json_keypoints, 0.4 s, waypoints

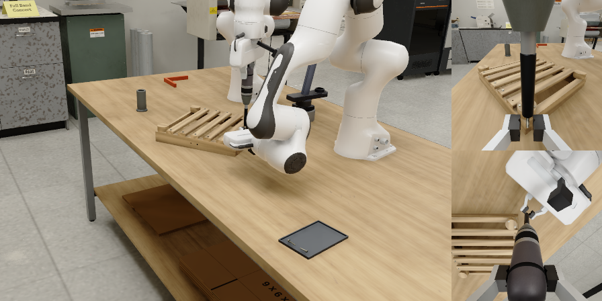R 459 264 300, -1 0 -100, 82 57 0, 35. L 460 272 119, -9 -100 0, -100 9 0, 12. Camera 1286 1488 658, -49 -79 -38, -86 52 3
{"right": {"points": [460.1, 263.0, 419.9, 436.8, 247.9, 300.0, 481.5, 279.1, 299.8]}, "left": {"points": [471.2, 391.8, 119.4, 443.9, 273.8, 119.6, 476.2, 270.8, 119.4]}}

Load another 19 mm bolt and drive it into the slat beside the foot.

{"right": {"points": [424.2, 200.1, 420.2, 414.8, 196.1, 300.2, 432.5, 205.4, 300.2]}, "left": {"points": [495.3, 471.9, 156.3, 467.2, 356.9, 129.7, 503.5, 354.1, 128.1]}}
